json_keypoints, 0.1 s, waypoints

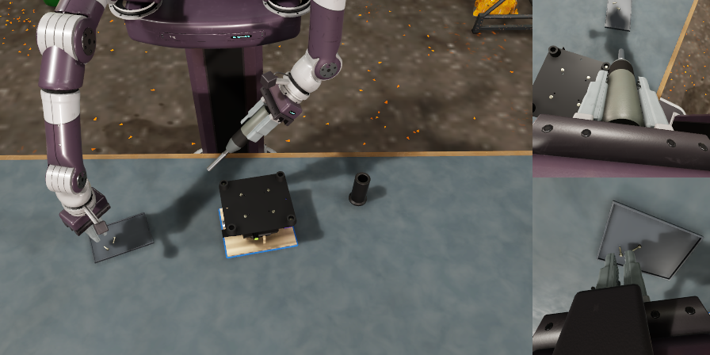R 536 -282 65, 0 0 -100, -78 62 0, 12. L 388 92 260, 21 -69 -69, -95 -30 1, 35. Base. Camera 1145 117 1101, -59 1 -81, 2 100 -1
{"right": {"points": [536.0, -282.8, 184.7, 548.5, -292.2, 64.6, 523.8, -272.4, 64.7]}, "left": {"points": [363.0, 175.0, 343.7, 361.8, 84.0, 260.6, 414.5, 100.6, 260.1]}, "base": [0.0, 0.0, 0.000]}

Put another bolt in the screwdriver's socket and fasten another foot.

{"right": {"points": [535.8, -282.7, 164.7, 548.2, -292.6, 44.7, 524.1, -272.0, 44.7]}, "left": {"points": [364.5, 175.3, 345.2, 367.1, 86.5, 261.4, 410.9, 100.3, 260.8]}, "base": [0.0, 0.1, 0.000]}
